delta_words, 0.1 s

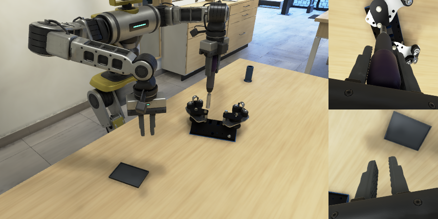R -52 458 639, 0 100 0, -99 0 -16, 18. L 179 367 896, 0 100 0, 73 0 68, 35. Base. Camera 638, 0 51 86, 100 0 0

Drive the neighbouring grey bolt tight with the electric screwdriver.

R right 0 L left 7 down 1 near 5 ccw 5 close 10
